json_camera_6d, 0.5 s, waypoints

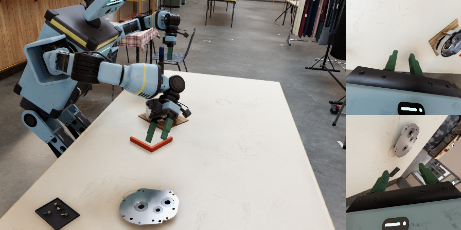R -56 76 1029, -27 87 -40, 62 -16 -77, 80. L -18 -329 1733, -7 97 25, -15 24 -96, 32. Base. Camera 1446, 5 -90 -44
{"right": {"position": [-0.056, 0.076, 1.029], "rotation": [0.737, 0.458, 0.497, 0.618, -0.160, -0.770], "gripper": 0.080}, "left": {"position": [-0.018, -0.329, 1.733], "rotation": [0.986, 0.101, -0.130, -0.151, 0.241, -0.959], "gripper": 0.032}, "base": [0.000, 0.000, 0.000]}

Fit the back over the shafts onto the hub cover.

{"right": {"position": [-0.023, 0.111, 1.006], "rotation": [0.937, 0.348, -0.034, 0.188, -0.582, -0.791], "gripper": 0.080}, "left": {"position": [-0.022, -0.373, 1.787], "rotation": [0.988, -0.020, 0.156, 0.148, 0.444, -0.884], "gripper": 0.032}, "base": [0.000, 0.000, 0.000]}
